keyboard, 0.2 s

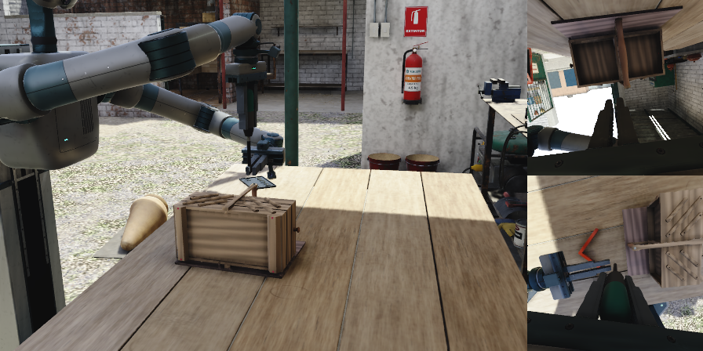R -47 253 1467, 0 100 0, -55 1 -83, 32. L -41 393 1492, -24 7 -97, 97 0 -24, 7. Base. Camera 1329, 0 26 96, 100 2 0

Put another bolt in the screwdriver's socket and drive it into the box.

R> a5 r3 s34 x10 L> d2 f5 w27 i4 l4
